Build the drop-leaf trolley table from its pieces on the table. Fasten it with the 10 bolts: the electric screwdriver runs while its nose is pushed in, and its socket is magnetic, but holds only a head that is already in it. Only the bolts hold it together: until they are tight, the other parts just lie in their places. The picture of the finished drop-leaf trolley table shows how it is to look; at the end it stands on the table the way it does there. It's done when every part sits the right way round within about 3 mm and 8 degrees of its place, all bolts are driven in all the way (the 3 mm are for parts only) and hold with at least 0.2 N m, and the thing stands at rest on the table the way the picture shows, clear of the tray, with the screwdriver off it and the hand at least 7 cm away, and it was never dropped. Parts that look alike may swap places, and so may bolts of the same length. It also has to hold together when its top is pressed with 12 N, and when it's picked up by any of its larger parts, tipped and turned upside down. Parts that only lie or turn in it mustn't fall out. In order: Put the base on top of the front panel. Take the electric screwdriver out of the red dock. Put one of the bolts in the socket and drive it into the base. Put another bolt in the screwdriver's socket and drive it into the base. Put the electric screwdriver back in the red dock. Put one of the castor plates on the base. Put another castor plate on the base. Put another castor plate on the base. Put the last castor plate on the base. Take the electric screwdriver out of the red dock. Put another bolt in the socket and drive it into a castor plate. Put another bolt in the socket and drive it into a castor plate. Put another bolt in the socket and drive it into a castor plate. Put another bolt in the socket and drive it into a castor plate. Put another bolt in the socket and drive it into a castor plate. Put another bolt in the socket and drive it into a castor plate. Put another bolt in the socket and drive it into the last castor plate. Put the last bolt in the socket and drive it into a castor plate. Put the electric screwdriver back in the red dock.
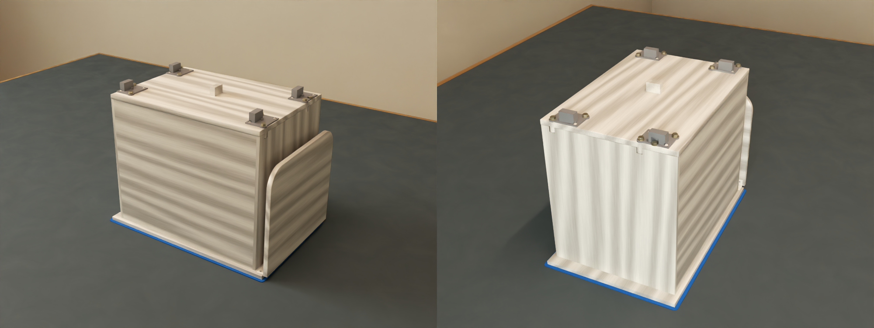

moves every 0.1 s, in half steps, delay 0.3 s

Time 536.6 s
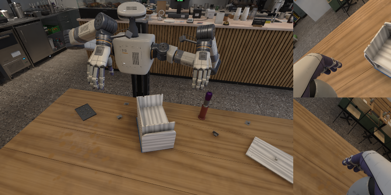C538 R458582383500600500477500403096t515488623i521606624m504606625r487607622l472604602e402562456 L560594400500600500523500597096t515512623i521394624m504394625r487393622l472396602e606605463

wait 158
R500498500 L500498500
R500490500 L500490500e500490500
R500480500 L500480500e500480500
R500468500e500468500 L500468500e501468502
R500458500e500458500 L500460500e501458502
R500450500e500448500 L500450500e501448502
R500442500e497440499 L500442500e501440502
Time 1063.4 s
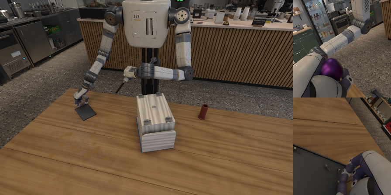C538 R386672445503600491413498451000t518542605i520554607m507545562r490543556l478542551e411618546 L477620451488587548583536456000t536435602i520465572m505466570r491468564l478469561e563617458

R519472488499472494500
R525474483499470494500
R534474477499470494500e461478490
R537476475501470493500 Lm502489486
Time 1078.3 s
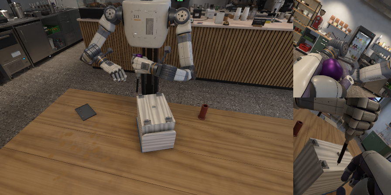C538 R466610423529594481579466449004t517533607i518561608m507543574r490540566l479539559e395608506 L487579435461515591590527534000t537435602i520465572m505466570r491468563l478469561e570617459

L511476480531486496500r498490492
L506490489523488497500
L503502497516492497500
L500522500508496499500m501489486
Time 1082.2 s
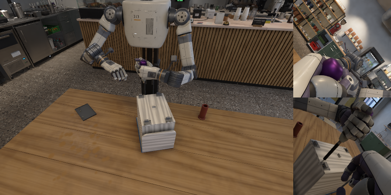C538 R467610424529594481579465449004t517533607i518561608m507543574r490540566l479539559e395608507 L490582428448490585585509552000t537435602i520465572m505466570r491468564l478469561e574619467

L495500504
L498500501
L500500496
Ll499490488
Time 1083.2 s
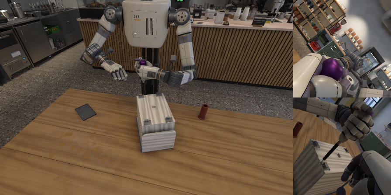C538 R467610424529594481579465449004t517533607i518561608m507543574r490540566l479539559e395608507 L490582429448490585585509552000t537435602i520465572m505466570r491468564l478469561e574619467

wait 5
Lt498495497r499490492
L497500499
L496500500
L494500502
L493500505
L496498502
L502498499
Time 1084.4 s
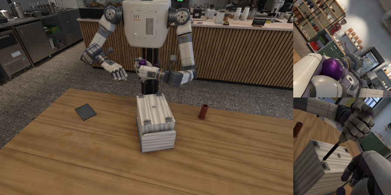C538 R467610424529594481579465449004t517533607i518561608m507543574r490540566l479539559e395608507 L489582429448490585585508552000t537435602i520465572m506466570r491468564l478469561e574619467

L505498496
L505500496m501489486
L503502497t497495497
L499502498
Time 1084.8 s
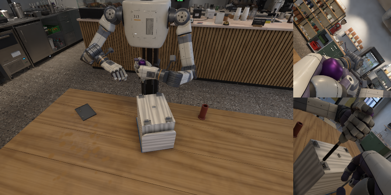C538 R467610424529594481579465449004t517533607i518561608m507543574r490540566l479539559e395608507 L489582429448490585585509552000t537435602i520465572m506466570r491468564l478469561e574620467

L496502502
L495500504l500489488
L495500504
L496500506
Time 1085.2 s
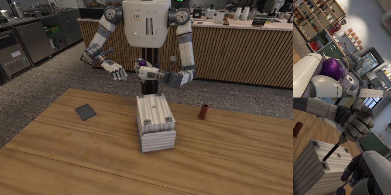C538 R467610424529594481579465449004t517533607i518561608m507543574r490540566l479539559e395608507 L489583429448489585585509553000t537435602i520465572m505466570r491468564l478469561e574620467

L498502505
L502502504
L504502500
L506500498
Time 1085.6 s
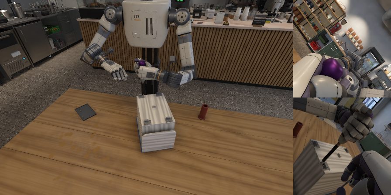C538 R467610424529594481579465449004t517533607i518561608m507543574r490540566l479539559e395608507 L489583429448490585585508553000t537435602i520465572m505466570r491468564l479469561e574620467

L506500498
L503500497
L500502500l499490488
L496502502
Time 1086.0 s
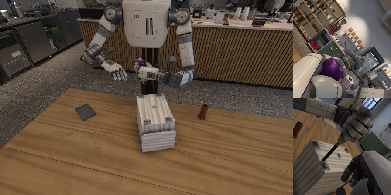C538 R467610424529594481579465449004t517533607i518561608m507543574r490540566l479539559e395608507 L489583429448490585585509552000t537435602i520465571m505466570r491468564l479469561e574620467

hold
L498500501l500491488
hold
hold
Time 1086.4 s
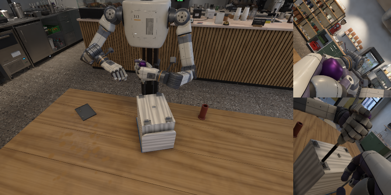C538 R467610424529594481579465449004t517533607i518561608m507543574r490540566l479539559e395608507 L489584429448490585585509552000t537435602i520465571m505466570r491468564l478469561e574620467

hold
Lr499490492
Lm501489487e506498498
hold
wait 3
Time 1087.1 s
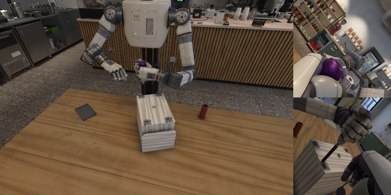C538 R467610424529594481579465449004t517533607i518561608m507543574r490540566l479539559e395608507 L489584429448490585585509552000t537435602i520465571m505466570r491468564l478469561e574620467

L498500501
L498504501
L500508500
L500510500
L498510501t497496498
hold
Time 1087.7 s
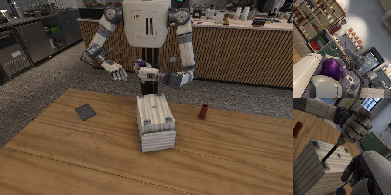C538 R467610424529594481579465449004t517533607i518561608m507543574r490540566l479539559e395608507 L489584429448490585585509552000t537435602i520465571m505466570r491468564l478469561e574620467

L500508500l500490489
L500508500
hold
L499508498
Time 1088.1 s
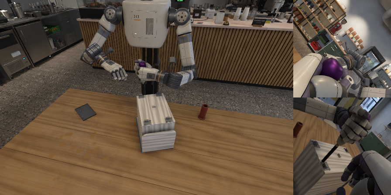C538 R467610424529594481579465449004t517533607i518561608m507543574r490540566l479539559e395608507 L489585429448491585585509552000t536435602i520465571m505466570r491468564l478469561e575620467

L499508498
L498508501
L498508501
Lm501489486
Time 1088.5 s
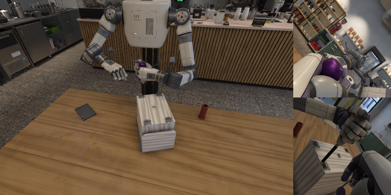C538 R467610424529594481579465449004t517533607i518561608m507543574r490540566l479539559e395608507 L489585430448491585585509552000t536435602i520465572m505466570r491468564l479469561e575620467

L499508498
L499510498
hold
hold
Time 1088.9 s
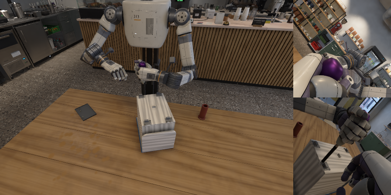C538 R467610424529594481579465449004t517533607i518561608m507543574r490540566l479539559e395608507 L489585430448492585585509552000t536435602i520465572m505466570r491468564l479469561e575620467

hold
hold
L499508498t498496497
L499510498
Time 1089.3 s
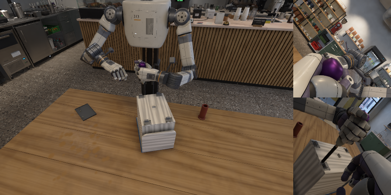C538 R467610424529594481579465449004t517533607i518561608m507543574r490540566l479539559e395608507 L489586430448492585585509552000t536435602i520465572m505466570r491468564l479469561e575620467

hold
Lt498496498
hold
Ll499491488
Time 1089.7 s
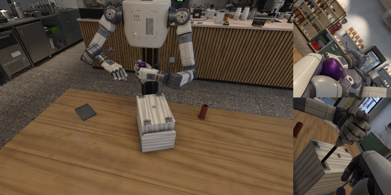C538 R467610424529594481579465449004t517533607i518561608m507543574r490540566l479539559e395608507 L489586430448492585585509553000t537435601i520465571m505466570r491468564l479469561e575620468

hold
L499510498i502492483
hold
hold
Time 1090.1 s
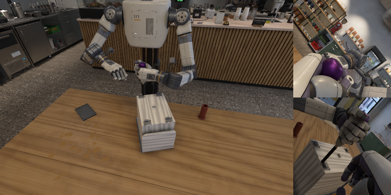C538 R467610424529594481579465449004t517533607i518561608m507543574r490540566l479539559e395608507 L489586430448492585585509552000t537435601i520465571m505466570r491468564l478469561e575620468

Ll500491488
Lr498490492
L499510498
hold
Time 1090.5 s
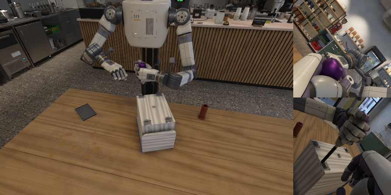C538 R467610424529594481579465449004t517533607i518561608m507543574r490540566l479539559e395608507 L489586430448492585585509552000t537435601i520465572m505466570r491468564l478469561e575620468

hold
hold
Lm502489486
hold
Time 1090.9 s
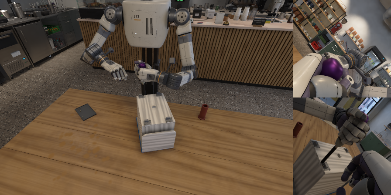C538 R467610424529594481579465449004t517533607i518561608m507543574r490540566l479539559e395608507 L489586430448492585585509552000t537435601i520465572m505466570r491468564l478469561e575620468

L499510498r499490492
hold
Lt497496498l500490488
Li501493482
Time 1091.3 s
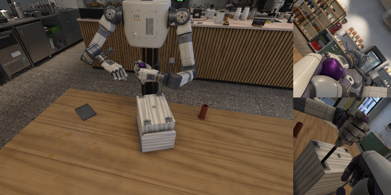C538 R467610424529594481579465449004t517533607i518561608m507543574r490540566l479539559e395608507 L489586430448492585585509553000t537435601i520465572m506466570r491468564l478469561e575620468

Lm501489486
hold
hold
hold
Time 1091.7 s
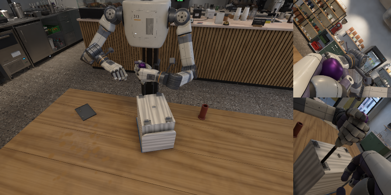C538 R467610424529594481579465449004t517533607i518561608m507543574r490540566l479539559e395608507 L489586430448492585585509553000t536435601i520465572m506466570r491468564l479469561e575620468

hold
hold
hold
Lt497495498
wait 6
R496504500500504500500 L499504498
R489506500502508499500 L499496498
R481512502504516498500 L499486498l499491489
R474518505504526498500 L499476498t498495497m500489486
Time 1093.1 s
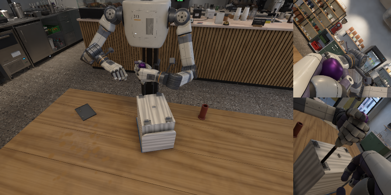C538 R467610424529594481578465448004t517533607i518561608m507543574r490540566l479539559e394608507 L489586430448492585585509553000t536435602i520465572m506466570r491468564l479469561e575620468

R466522508503534497500 L498466501l500491489
R461524510503538497500 L498460505496502502500
R458526509505540496500 L497464508492504501500i502493482
R459528507506540498500 L495466509488506503500
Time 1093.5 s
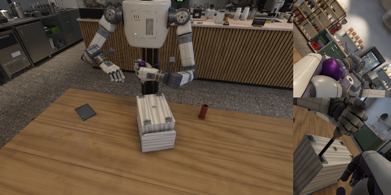C538 R462613425527594479568465436004t517533607i518561608m507543574r490540566l479539559e394609514 L489582429448490585585509553000t536435602i519465572m505466570r491468564l478469561e574619467

R459528507506540498500 L488476518484508503500m502490486
R457530507506542498500 L481486532476510504500
R458530509505542496500 L473494544471512504500
R460528508505542496500 L471496549471514504500
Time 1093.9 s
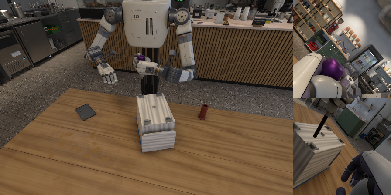C538 R453619426523594475547467418004t517533607i518561608m507543574r490540566l479539559e396612526 L487576431452495587586514549000t536435602i520465572m505466570r491468564l478469561e573618463

R459528507505542496500e554526544 L474496546471514504500
R459528507506540498500 L479496537471512504500
R459528507506540498500 L483498527471512504500
R460526508506542498500 L487500521471512504500
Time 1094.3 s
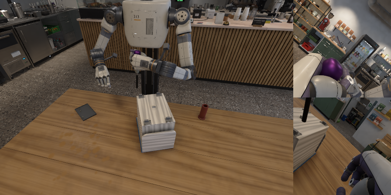C538 R444624427519594472520469407004t517533607i518561608m507543574r490540566l479539559e404616536 L482576441460511591590525537000t536435602i520465572m505466570r491468564l478469561e569618461

R460526508504542498500 L489504515471512504500
R457528507504542498500 L491508515468512503500
R459530507506540498500 L492512512468514503500
R457530507505542496500 L494518511469514504500
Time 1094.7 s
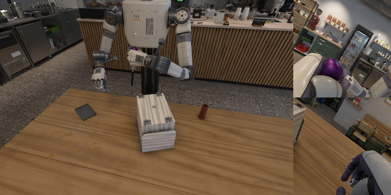C538 R436630429513595471492472404004t517533607i518561608m507543574r490540566l479539559e416620542 L480577445467528590591533524000t536435602i520465572m505466570r491468564l478469561e566616457

R459528507505542496500 L495526509471512504500
R459528507506540498500 L496530510471512504500
R461528506506540498500e527508493 L496532510471512504500
R459528505506542498500e497502493 L494536511471514504500
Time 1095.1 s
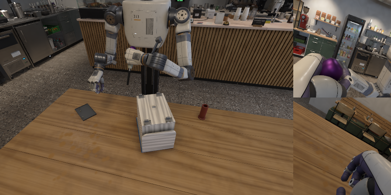C538 R427635430507595471464475410004t517533607i518561608m507543574r490540566l479539559e429624544 L479581447474545586592539508000t536435602i520465572m505466570r491468564l478469561e564614454

R457526505506542498500e495502489 L492540508471514504500
R457526505505540496500e498502486 L492546508471514504500
R459528507505540496500e502504484 L497550508469512504500l500491488
R459526507506540498500e491502480 L499554509469512504500t497495496
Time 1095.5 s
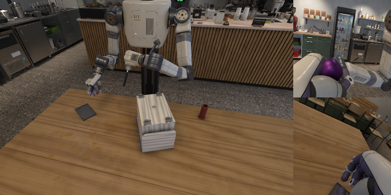C538 R418641431501596474440480423004t517533607i518561608m507543574r490540566l479539559e432625543 L478589449480560578591541492000t536435602i520465572m505466570r491468564l478469561e562613452

R455526506506542498500e496504476 L499556507471512504500
R450526506506542498500e499504472 L496560506471512504500
R449526507505540496500e490504472 L497558503473512503500
R445524508505540496500e491504469 L500556504475512502500
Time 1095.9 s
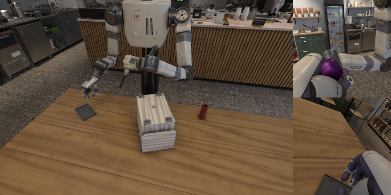C538 R409646432497597477420484442004t517533607i518561608m507543574r490540566l479539559e431625539 L477601450484573566588541476000t536434601i520465572m505466570r491468564l478469561e563614453

R443524509507542497500 L499548503477510503500t498496498
R447524509507542497500e489500463 L499542503480508504500
R451524508505542496500e481498465 L501534502484506503500i502493481
R451526508506540498500 L501528502487504501500t498496499
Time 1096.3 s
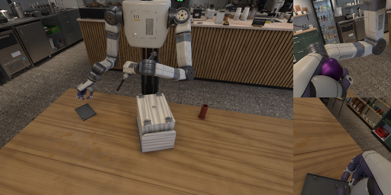C538 R398652434494598482407488466004t517533607i518561608m507543574r490540566l479539559e430626533 L477612451487583554585537462000t536434601i520465571m505466570r491468564l478469561e563615454

R459528505505540496500e495500459 L498516501
R468528503505540496500e487498455 L500506500m502489486
R478530500506538498500 L500500500498500501500
R487532501506532498500e500498463
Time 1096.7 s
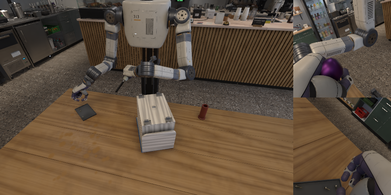C538 R389657436493599487401492494004t517533607i518561608m507543574r490540566l479539559e428626526 L477618451488587548583535457000t537435602i520465571m505466570r491468564l478469561e564615455

R496534500504522498500e489496479 Ll501491488
R496536502 Lt497495497l500491488
R498530501e491498499
hold
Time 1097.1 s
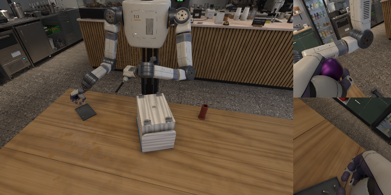C538 R386663436492599492401493516004t517533607i518561608m507543574r490540566l479539559e427626519 L477619451488587548583535457000t537435602i520465571m506466570r491468564l478469561e564615455

R500504500
Lm501489486
hold
hold
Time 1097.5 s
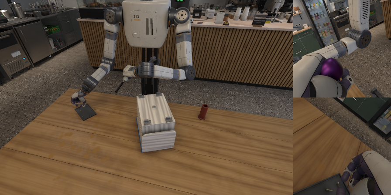C538 R385667436492599492402493517004t517533607i518561608m507543574r490540566l479539559e426625519 L477619451488587548583535457000t536435602i520465571m506466570r491468564l478469561e564615455

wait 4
R501510497 Lt497495497
R500524496
R499534494
R498534496
R499530498500502500500 Lt498495497
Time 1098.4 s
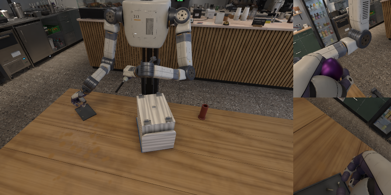C538 R385670436492599492402493517004t517533607i518561608m507543574r490540566l479539559e426625518 L477619451488587548583535457000t536435602i520465571m505466570r491468564l478469561e564615455

R502524499
R502516499
hold
hold
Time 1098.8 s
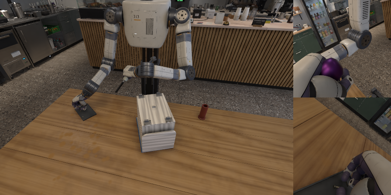C538 R385676435492599493402493518004t517533607i518561608m507543574r490540566l479539559e427626517 L477619451488587548583535457000t537435602i520465571m505466570r491468564l478469561e564615455

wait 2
R501502502
R500506500
R500512500
R500512500
